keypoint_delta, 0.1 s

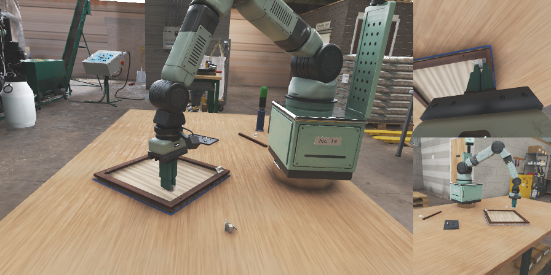R -81 328 664, 1 100 0, -56 0 -83, 7. Camera 396, 2 29 96, 100 -5 0

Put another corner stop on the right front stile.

R499517503495500494503500505
